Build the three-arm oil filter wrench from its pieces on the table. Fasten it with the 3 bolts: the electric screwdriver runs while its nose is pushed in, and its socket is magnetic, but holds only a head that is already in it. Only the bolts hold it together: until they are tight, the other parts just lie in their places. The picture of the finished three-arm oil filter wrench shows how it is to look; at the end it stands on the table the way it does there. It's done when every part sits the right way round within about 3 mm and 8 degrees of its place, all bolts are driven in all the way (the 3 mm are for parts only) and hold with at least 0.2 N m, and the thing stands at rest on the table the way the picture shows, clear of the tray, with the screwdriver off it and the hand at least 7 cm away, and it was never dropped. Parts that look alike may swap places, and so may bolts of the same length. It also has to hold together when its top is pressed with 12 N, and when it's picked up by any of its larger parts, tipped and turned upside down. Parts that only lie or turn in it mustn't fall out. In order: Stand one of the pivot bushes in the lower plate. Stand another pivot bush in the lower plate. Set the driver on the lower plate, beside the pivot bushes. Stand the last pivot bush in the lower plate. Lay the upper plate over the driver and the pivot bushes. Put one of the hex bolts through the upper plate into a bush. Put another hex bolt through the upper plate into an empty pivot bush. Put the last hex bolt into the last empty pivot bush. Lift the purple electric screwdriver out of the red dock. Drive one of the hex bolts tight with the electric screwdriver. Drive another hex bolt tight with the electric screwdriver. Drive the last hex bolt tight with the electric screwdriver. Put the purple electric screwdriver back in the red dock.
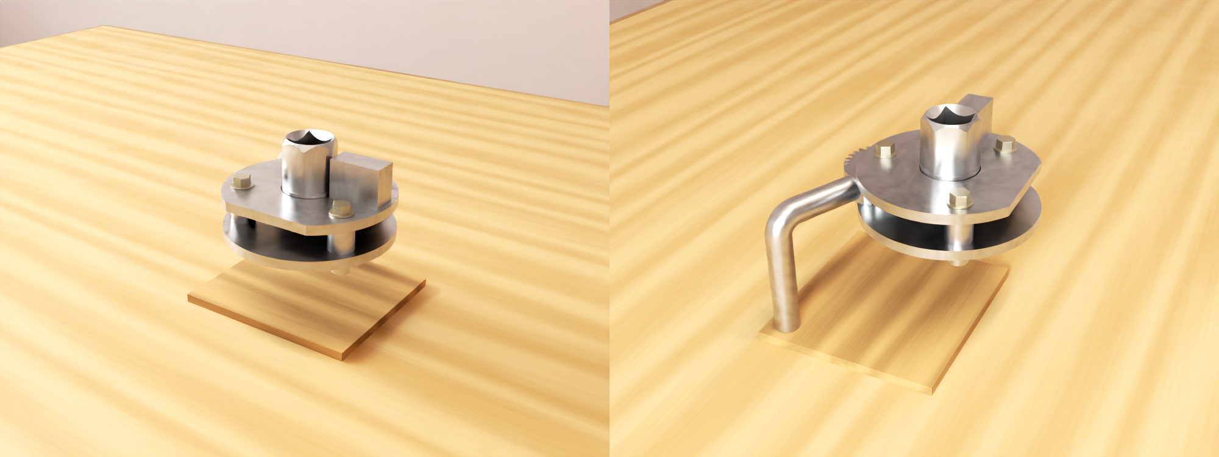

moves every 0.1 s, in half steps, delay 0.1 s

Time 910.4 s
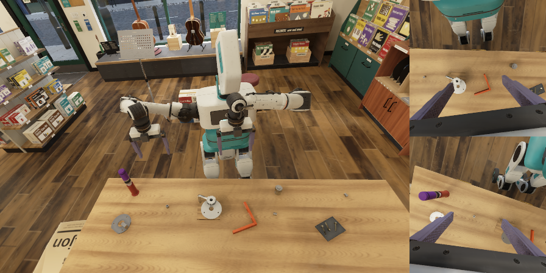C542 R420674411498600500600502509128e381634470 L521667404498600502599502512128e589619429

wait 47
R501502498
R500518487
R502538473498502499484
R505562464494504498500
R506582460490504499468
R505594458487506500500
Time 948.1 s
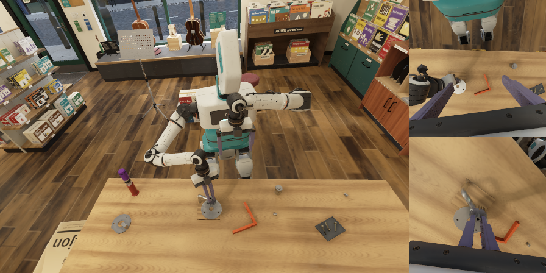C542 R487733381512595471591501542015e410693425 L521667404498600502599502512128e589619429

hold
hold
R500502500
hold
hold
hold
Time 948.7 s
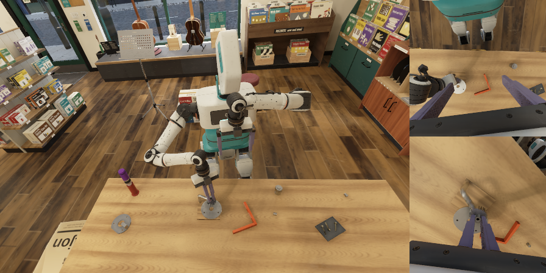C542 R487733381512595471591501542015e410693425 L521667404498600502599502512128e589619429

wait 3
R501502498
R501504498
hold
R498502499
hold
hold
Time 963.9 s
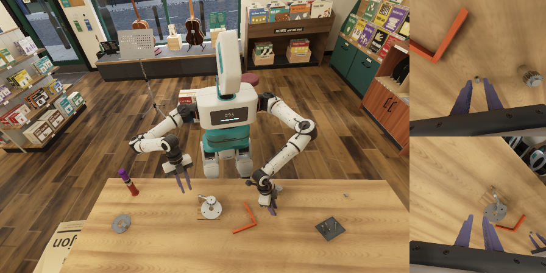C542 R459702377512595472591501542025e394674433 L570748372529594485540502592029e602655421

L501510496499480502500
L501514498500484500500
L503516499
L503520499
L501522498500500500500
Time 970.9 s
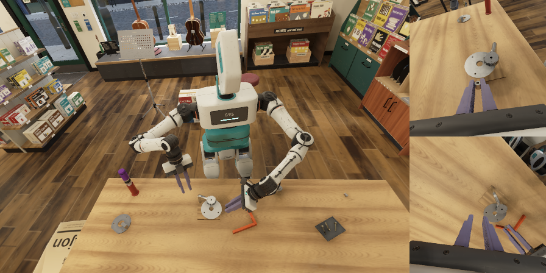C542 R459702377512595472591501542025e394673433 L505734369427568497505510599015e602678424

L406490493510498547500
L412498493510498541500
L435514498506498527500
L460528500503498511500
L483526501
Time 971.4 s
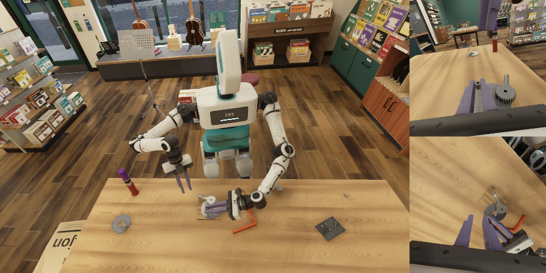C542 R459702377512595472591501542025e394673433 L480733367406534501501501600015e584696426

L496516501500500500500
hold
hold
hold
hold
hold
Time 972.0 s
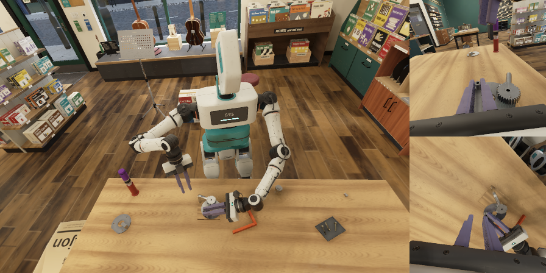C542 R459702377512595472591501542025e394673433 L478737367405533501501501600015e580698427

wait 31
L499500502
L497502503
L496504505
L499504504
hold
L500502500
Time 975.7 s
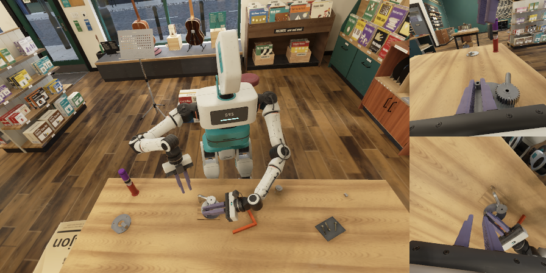C542 R459702377512595472591501542025e394673433 L478738368405533501501501600015e580698427

L500502500
hold
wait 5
L500500500502500501514
L500500500500500500510
L500500500500500500500
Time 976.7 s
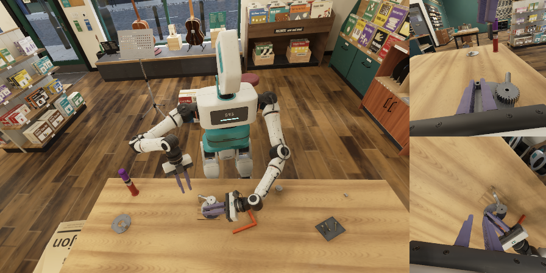C542 R459702377512595472591501542025e394673433 L478738368405532501501500600015e580699427

hold
hold
hold
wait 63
L500496500
L503476503
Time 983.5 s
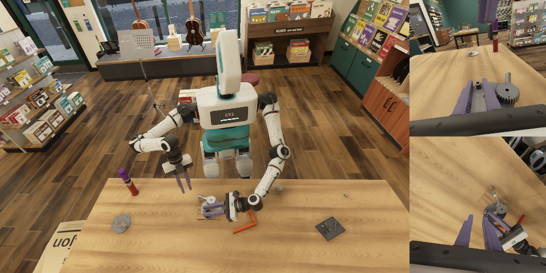C542 R459702377512595472591501542025e394673433 L478738368405532501501500600025e580698427

L513456506498500499504e538480493
L539450515499502497500
L567454526498504493505
L587468532498508487500
L596484535497512482503
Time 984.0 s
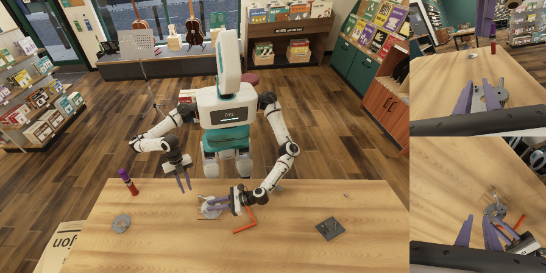C542 R459702377512595472591501542025e394673433 L489727372407536501502502600030e599692428

L599492538495512482500e578464518
L602498541493514481504
L604502541496514480500
L606504538496514480504
L606506538496514480500e555468530
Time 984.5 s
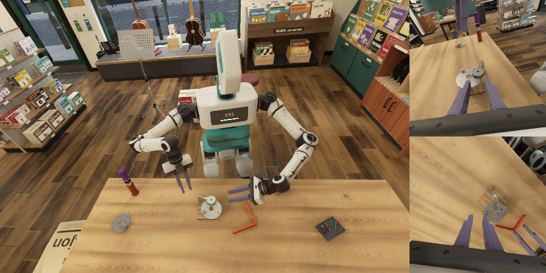C542 R459702377512595472591501542025e394673433 L517725382416553509514505599041e619683435

L606508538496516480503
L606508538498516480500
L606508536498514480504
L608510536498516480500e539472535
L610512537498516480503
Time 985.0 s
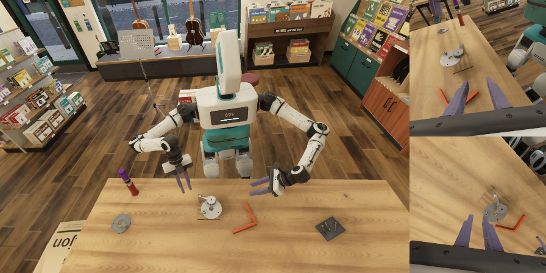C542 R459702377512595472591501542025e394673433 L544726391427567515526506597048e630677443

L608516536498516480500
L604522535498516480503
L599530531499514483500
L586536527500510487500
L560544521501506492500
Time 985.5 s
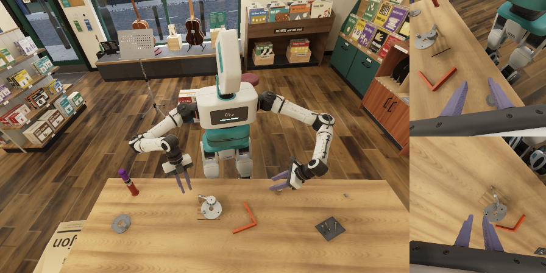C542 R459702377512595472591501542025e393673433 L575732401443579523540502592054e640672455

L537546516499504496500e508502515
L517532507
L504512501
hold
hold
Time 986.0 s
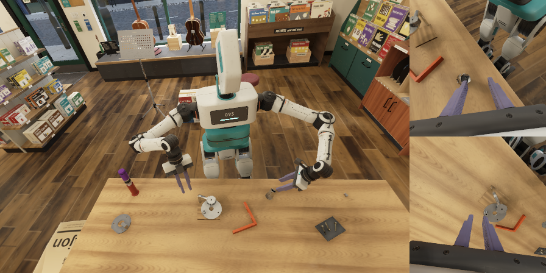C542 R459702377512595472591501542025e393673433 L582740404446581524542502591054e641673457

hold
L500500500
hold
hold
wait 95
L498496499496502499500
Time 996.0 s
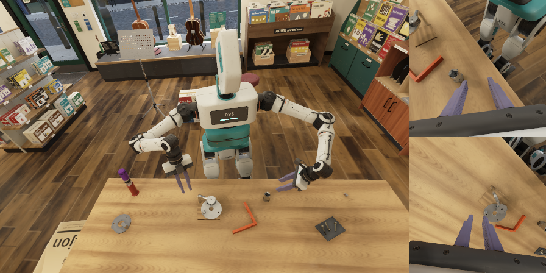C542 R459702377512595472591501542025e393673433 L582740404446581524542502591054e641673457

L493482496489506494500
L488474492478512489503
L481478488466520483500
L476486484459526478500
L474490481455528475495
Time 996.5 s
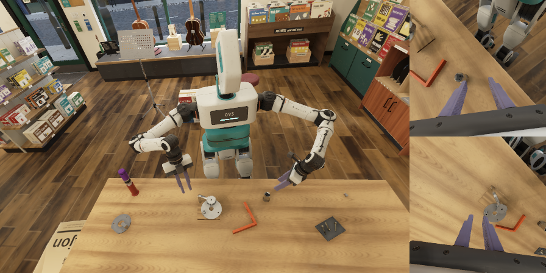C542 R459702377512595472591501542025e393673433 L578735400459591509556517581057e642669458

L473494481457530472500
L473496479460532468500
L472498476463532465500
L474500477465530464500e473490454
L477502480468530461500
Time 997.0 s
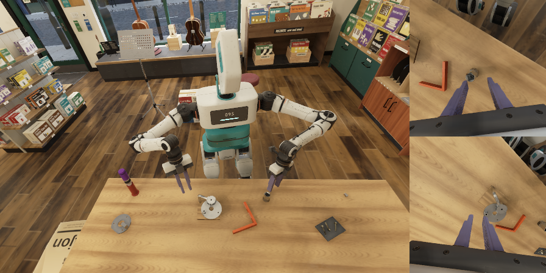C542 R459702377512595472591501542025e393673433 L570733395485597483581522554052e639668453

L478506483471530459500
L478512483476526463503
L481522488483518474500
L485526493490512484500
L494520498496506492495
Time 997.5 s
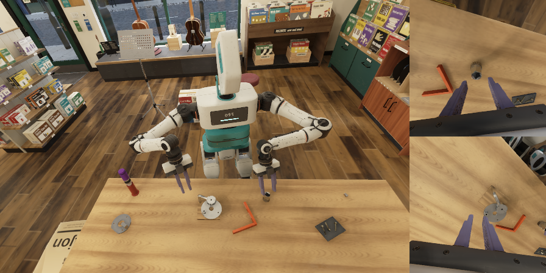C542 R459702377512595472591501542025e394673433 L563736390510592462596502529055e627669438

L500510500
hold
L500502500
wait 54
L500502500
L500520500
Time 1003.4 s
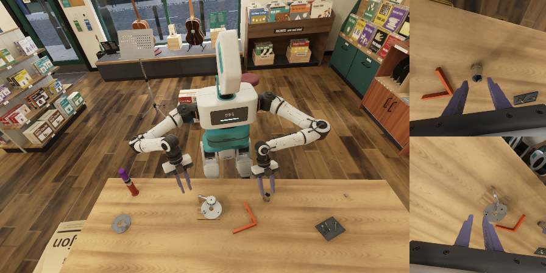C542 R459702377512595472591501542025e394673433 L563738390510592461596502529050e626670437

L502540501
L502540501
L500528500
L498516499
L500508500
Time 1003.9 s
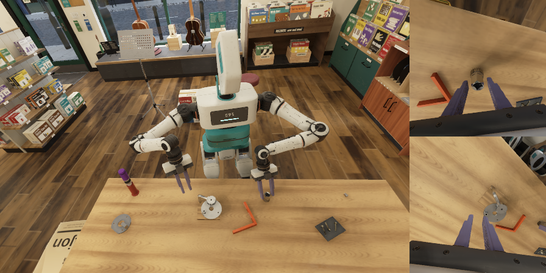C542 R459702377512595472591501542025e394673433 L563746390510592461596502529050e625674438

hold
L501500498
L500500500498500499460
L500500500500500500460e499494497
L500500500500500500460
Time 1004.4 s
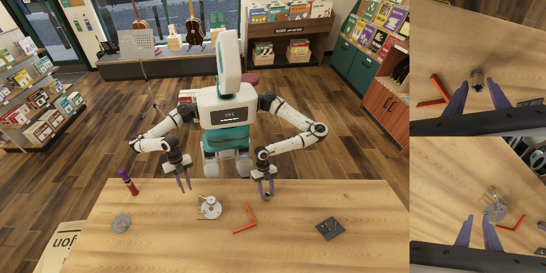C542 R459702377512595472591501542025e394673433 L563746390510591461596502529050e625675438

hold
L499500502500500500460
L499502502500500500490
L499502502500500500490
L500502500502500501490
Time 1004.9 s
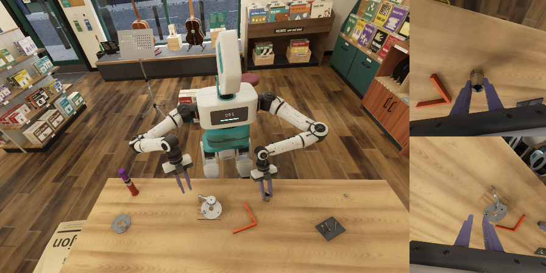C542 R459702377512595472591501542025e394673433 L563746390510591460596502529030e625674438

hold
hold
L499500502500500500500
hold
hold
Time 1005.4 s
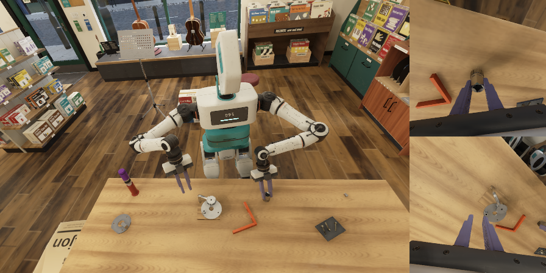C542 R459702377512595472591501542025e394673433 L563746390510591461596502529030e625674438

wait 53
L498498499
L494478500
L482454496500504500500
L458438487498514499500
L431440478498522499500e461468463
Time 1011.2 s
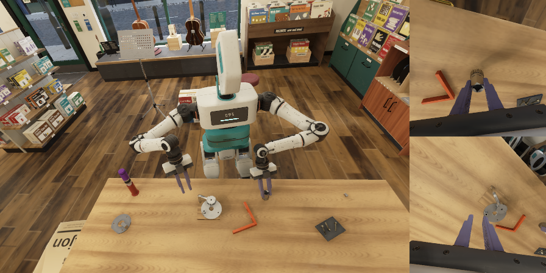C542 R460702377512595472591501542025e394673433 L558738389508592461597502524030e623671435

L414448473500530500500
L407456470500538500500
L405462474497540501500
L405466476497538501500e449480469
Re499498502 L403468476499538502500
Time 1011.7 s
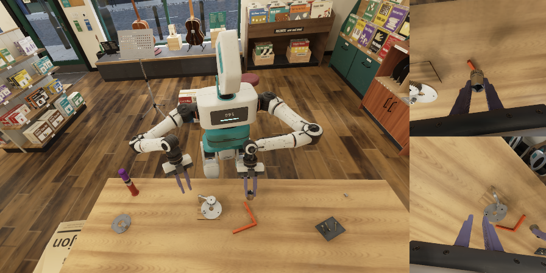C542 R459703377511595472591501542025e394674432 L532727382495591460600502491030e608664424

L401468475499540502500
L403470474497540501500
L405474474498538499500
L401476475499538502500
L400484479499538502500
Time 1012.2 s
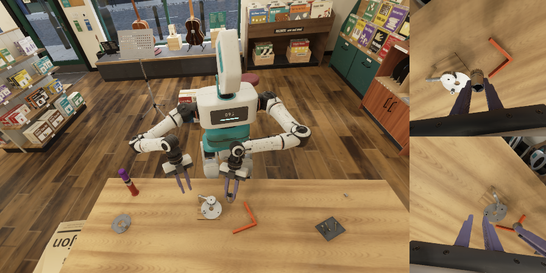C542 R459703377512595472591501542025e394673433 L504719375480592465589502454030e591661418

L406492479499532502500
L417502478497526501500
L440516483497516501500
L466524489
L487520494
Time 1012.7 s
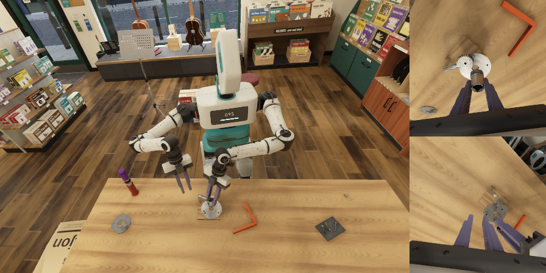C542 R459702377512595472591501542025e394673433 L484722370473591469578502437030e575664416

L499510497500500500500
L503502499
hold
hold
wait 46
L500502500
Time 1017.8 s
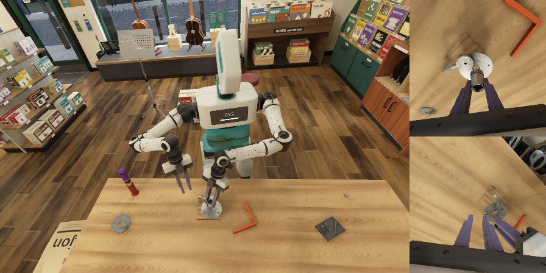C542 R459702377512595472591501542025e394673433 L484723369473591470578502437030e574664416

L501508498
L501512498500502500500e498498499
L500512500
R500500500 L499510502500500500500
L501508504
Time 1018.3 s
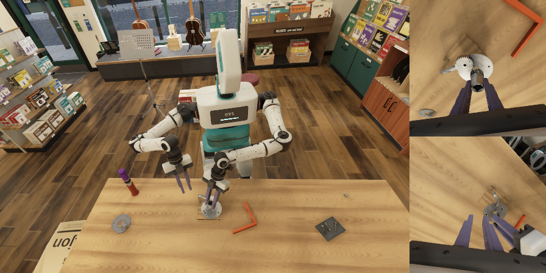C542 R459702377512595472591501542025e394673433 L484726369473591470577502437030e574665416

L499504504
hold
L499502502
L501504503
L502504501
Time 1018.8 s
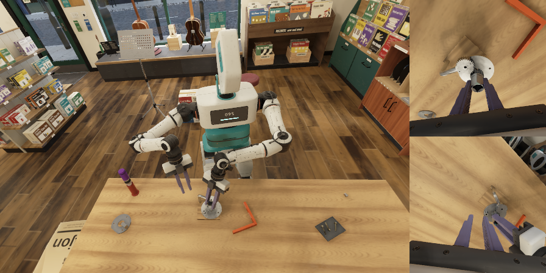C542 R459702377512595472591501542025e394673433 L484728370473592470578502437030e574666416

L501504498
L500506500
L501506498
L501504498
hold
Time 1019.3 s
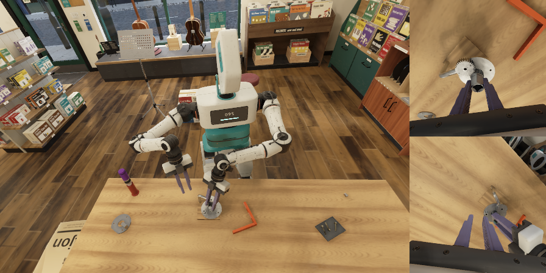C542 R459702377512595472591501542025e394673433 L484730370473592470578502437030e574667417

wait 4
L501500498500500500514
hold
hold
L501500498498500499500
hold
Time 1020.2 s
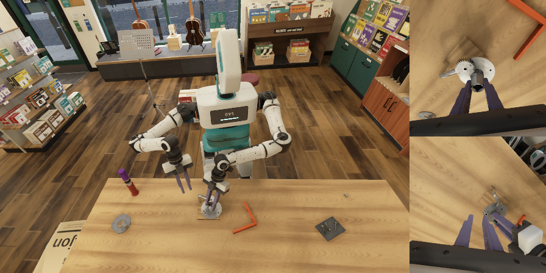C542 R459702377512595472591501542025e394673433 L484729369473592470578502437041e574667417

hold
hold
hold
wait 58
L499490502
L499470502
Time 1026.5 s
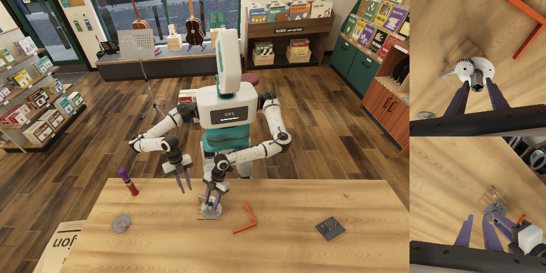C542 R459702377512595472591501542025e394673433 L484729370473591470577502437044e574667417

L504452501
L514446502
L539448504500498500500
L568454509503494499500
L591466512503490499503e579476510
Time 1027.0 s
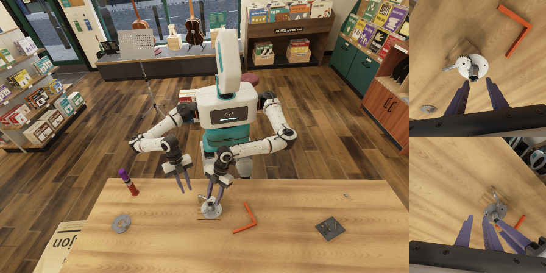C542 R459702377512595472591501542025e394673433 L490716371473591469578502438044e579661416

Re501500498 L598486514503486499500
L603498514505484497500e579494521
L603502512506482495500
L603500514506480495495
L604504516505480497500
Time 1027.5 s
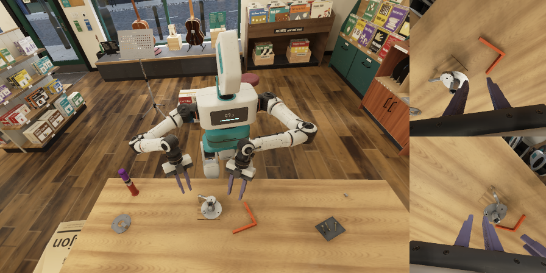C542 R459702377512595472591501542025e394673433 L521713374481593469588502452047e605658423

L606506517505480497493e573498540
Re499498502 L604508516505480497500
L602508516505478497500
L603510514505478497500
L605514514507480498500
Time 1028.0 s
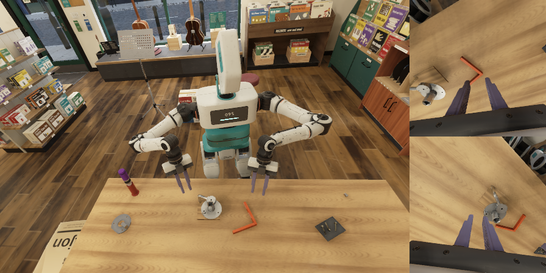C542 R459702377512595472591501542025e393673433 L551715379488594469596502471040e625658436

L603512512507480498500
L601514513505480497497
L597510512505480497507
L597510512505480497500
L600516515504478499500
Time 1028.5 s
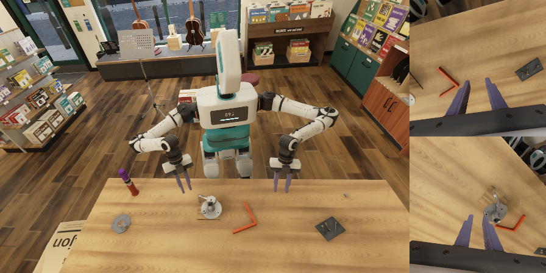C542 R459702377512595472591501542025e393673433 L579718382495596472599502489040e639660452

L601518517504478499505
L601518517504480499500
L600518517506480500500
L600518515506480500500
L599518512504480499500
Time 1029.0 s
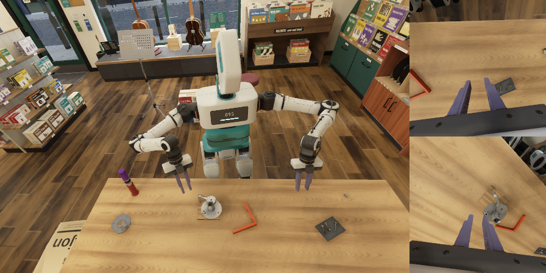C542 R459702377512595472591501542025e393673433 L605723386499597476600503508035e646661466

L599524512504480499500
L600526515504480499497
L601524517504478499500e509494537
L602522516504478499500
L599524510504480501500
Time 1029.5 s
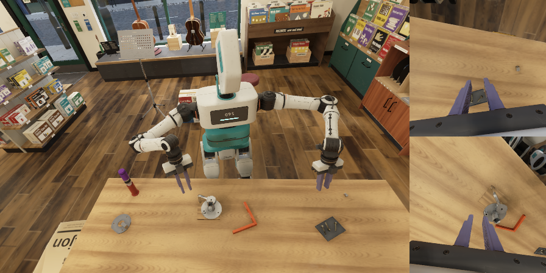C542 R459702377512595472591501542025e393673433 L637730391504598481596502529032e650661479

L595532511504482501500
L593532511504482501500
L591536512503484499503
L589542511503490499500
L573548508503494499500
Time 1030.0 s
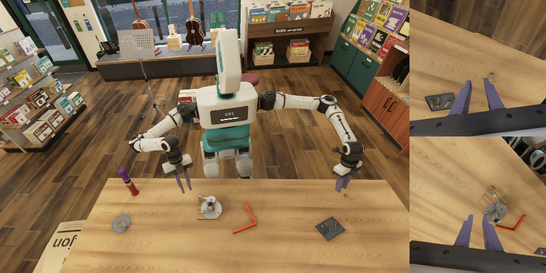C542 R459702377512595472591501542025e393673433 L663740394504599485590502543032e650663480

L548552507500496500500
L523542505498498499495
L510522503
L502508501
L500502500501500498505
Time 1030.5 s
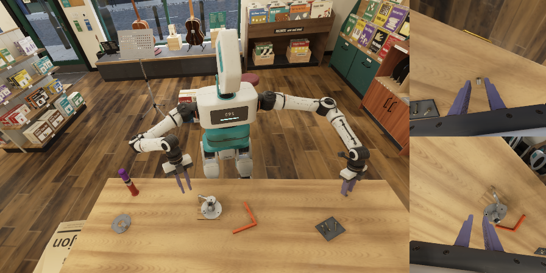C542 R459702377512595472591501542025e393673433 L670749395505599485589502545035e650665479

hold
L500500500
hold
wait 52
L500508500500502500500
L502518501500506500500
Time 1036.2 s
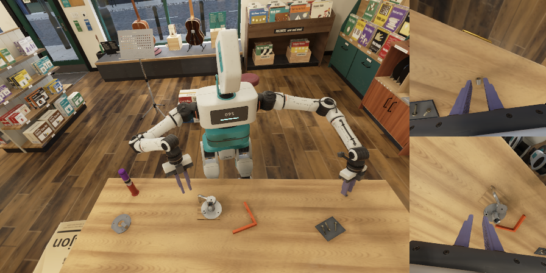C542 R459702377512595472591501542025e393673433 L670749395505599486589502545030e650666479

L502526501500506500500
L501526503
L499518502
L500510500
hold
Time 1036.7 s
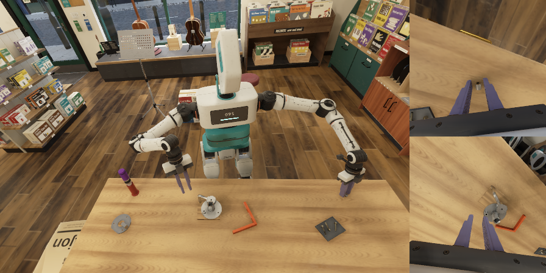C542 R459702377512595472591501542025e393673433 L670755396505599485591502542030e649667478

hold
L500500500500500500470
hold
hold
hold
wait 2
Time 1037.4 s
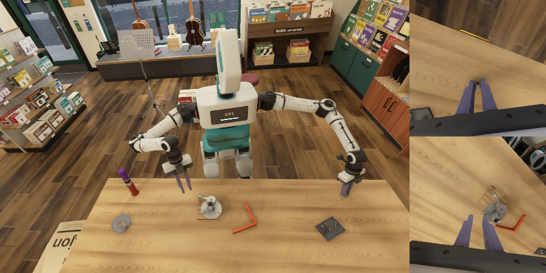C542 R459702377512595472591501542025e393673433 L670756396505599485591502542015e649667478

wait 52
L498488499
L495466496
L477448493501498504500
L447446489501496509500e502480501
L421450485502492513500
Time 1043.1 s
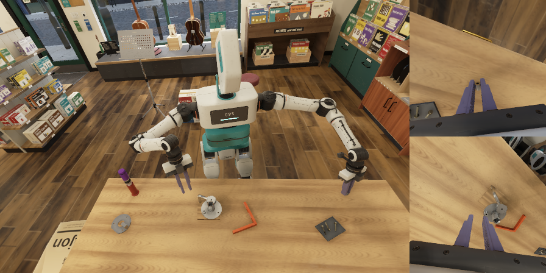C542 R459702377512595472591501542025e393673433 L666747394503599485590504543015e650664479

L402458484502488520500
L394468483504486527500
L394474483506484529500
L392478483507484532500
L392480485507482532500e493500475
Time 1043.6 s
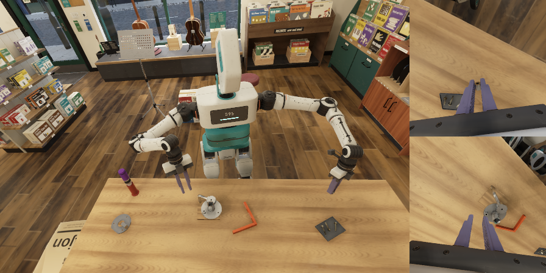C542 R459702377512595472591501542025e393672433 L639738390484598488581520555015e649664474

L392480483507482532500
L399478483509484532500
L400482485511484533500
L395484486513484531500e491506470
Re501506496 L394484485514484530500
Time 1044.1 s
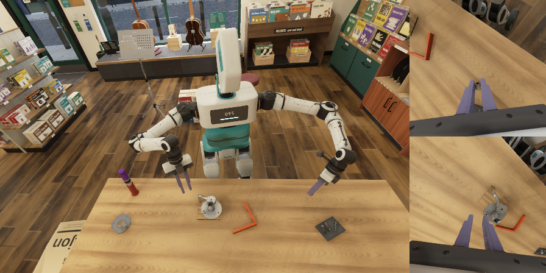C542 R459702377512595472591501542025e394673433 L610733386457590492562536570015e646665466

L395480481514484530500
L393482481513486531500
L395486479516486530500
L397486480518486531500
L399488483518486531500
